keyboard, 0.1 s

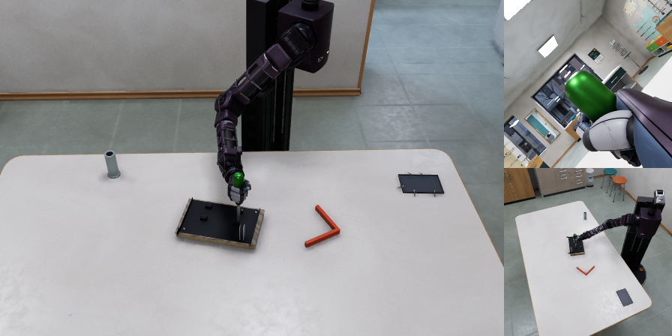R 8 1127 1157, 77 -9 -63, -64 -13 -76, 0, tips 30 54 86, 17 31 58, 5 29 58, -8 26 54, -18 25 52. Base. Camera 1328, 0 66 75, 100 -1 0

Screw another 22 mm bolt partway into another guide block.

> r1
